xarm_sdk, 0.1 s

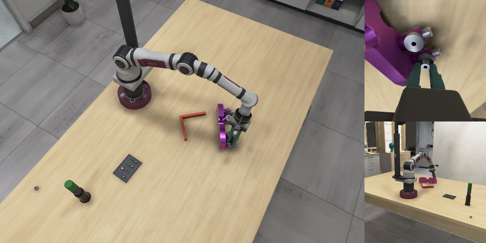R 551 -8 51, 0 -35 -93, 100 0 0, 16. Camera 629 -577 1158, -25 43 -87, 86 51 0
arm.set_servo_cartesian([550.8, -7.8, 51.2, 179.8, 20.8, 90.0])
arm.set_gripper_position(166)

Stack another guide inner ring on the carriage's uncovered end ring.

arm.set_servo_cartesian([550.8, -7.7, 50.5, 179.8, 20.7, 90.0])
arm.set_gripper_position(315)
